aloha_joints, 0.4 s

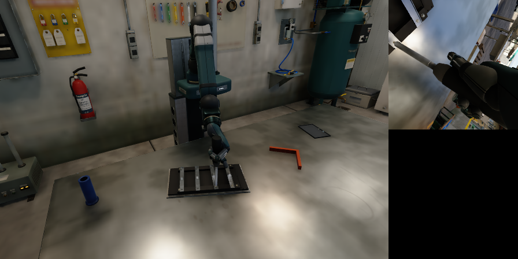R joints 21 47 96 -21 -85, 707 -283 169, 39 -79 -47, 80 55 -26, 0, tips 66 96 79, 21 35 76, 5 32 69. Torso joints 645. Base. Camera 1212 -543 600, -81 35 -47, 42 91 -5
[0.366, 0.828, 1.672, -0.369, -1.482, 0.00, 0.066, 0.096, 0.079, 0.021, 0.035, 0.076, 0.005, 0.032, 0.069, 0.645, 0.000, 0.000, 0.000]

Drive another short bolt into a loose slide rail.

[0.367, 0.826, 1.672, -0.370, -1.483, 0.00, 0.064, 0.095, 0.080, 0.021, 0.035, 0.071, 0.005, 0.035, 0.061, 0.645, 0.000, 0.000, 0.000]
